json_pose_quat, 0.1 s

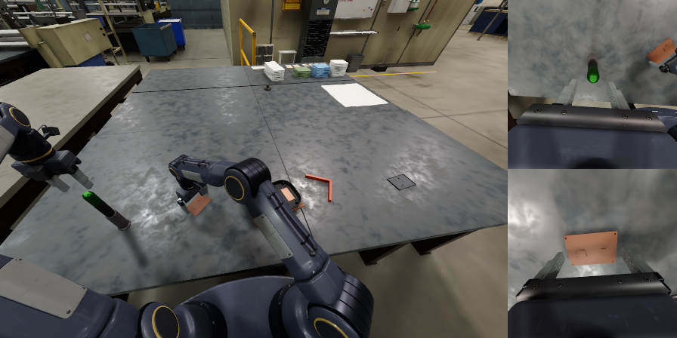R 514 176 32, 0 1 -100, -76 65 0, 110. L 461 480 270, 0 0 -100, 0 -100 0, 58. Base. Head -9 46. Camera 53 -10 685, 68 -11 -72, -16 -99 0
{"right": {"position": [0.514, 0.176, 0.032], "rotation": [0.003, -0.417, 0.909, 0.003], "gripper": 0.110}, "left": {"position": [0.461, 0.480, 0.270], "rotation": [0.002, 1.000, 0.001, 0.000], "gripper": 0.058}, "base": [0.000, 0.000, 0.000], "head": [-0.159, 0.803]}

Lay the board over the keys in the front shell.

{"right": {"position": [0.514, 0.176, 0.025]}, "left": {"position": [0.460, 0.481, 0.270]}}
